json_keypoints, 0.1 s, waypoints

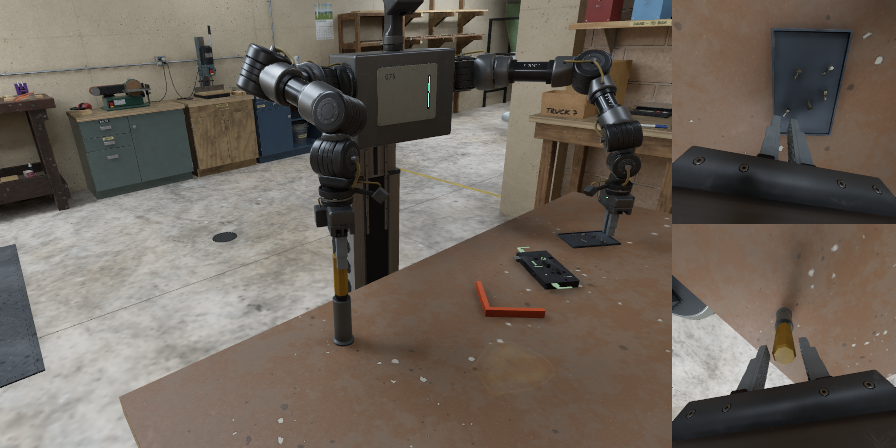R 574 -460 204, 0 0 -100, 96 -29 0, 42. L 549 445 43, 0 0 -100, -83 55 0, 12. Base. Camera 1315 -807 624, -84 39 -39, 44 90 -5
{"right": {"points": [573.8, -459.9, 324.1, 544.4, -451.1, 204.1, 603.4, -469.1, 204.2]}, "left": {"points": [549.4, 445.6, 162.5, 535.8, 454.0, 42.5, 562.2, 436.6, 42.5]}, "base": [0.0, 0.0, 0.000]}

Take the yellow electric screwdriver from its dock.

{"right": {"points": [572.9, -459.2, 305.6, 543.8, -450.8, 185.4, 602.9, -468.5, 185.7]}, "left": {"points": [549.7, 445.6, 163.4, 536.1, 454.0, 43.4, 562.5, 436.6, 43.4]}}
